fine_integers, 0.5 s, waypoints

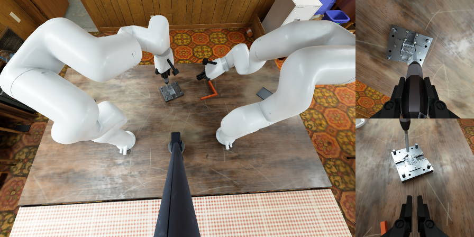R 431 -182 150, 0 77 -64, 100 0 0, 8. L 407 45 222, 1 0 -100, -64 77 0, 29. Camera -104 -3 782, 36 -2 -93, -5 -100 0
43078,-18244,15007,-17065,-16996,-7956,800,40665,4469,22180,-10716,29467,15,2898

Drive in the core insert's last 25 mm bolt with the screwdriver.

43074,-18243,15007,-17063,-16995,-7953,900,42788,-669,22310,-10704,29445,-13,24
